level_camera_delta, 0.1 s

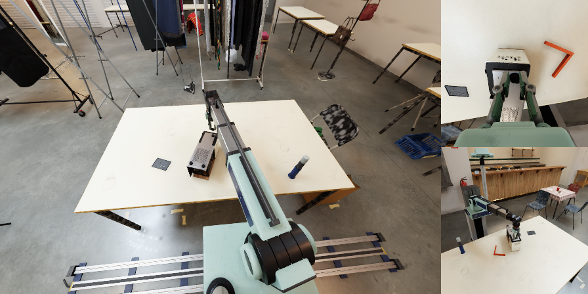R -51 688 720, 1 100 0, 99 -1 -15, 19. Base. Camera 1658, 0 78 63, 100 0 0

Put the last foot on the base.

R459503485500489501495
